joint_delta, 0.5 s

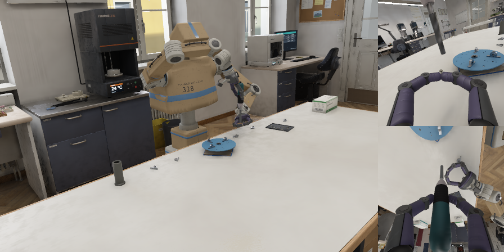R joints 126 5 -104 81 -57 30 19, 448 14 266, 13 39 -91, -94 35 1, 24, tips 0 -20 145, 0 21 146. L joints 38 42 -86 111 27 -11 118, 435 50 91, 67 -73 -9, -73 -64 -23, 0, tips 0 7 129, 0 -6 130. Torso joints 420. Base. Camera 1533 -1213 643, -74 59 -31, 64 77 -7

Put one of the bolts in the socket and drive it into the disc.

R499500500501501499500485t500527487i500459475 L469419517428538539596500t500497499i500504498 T501
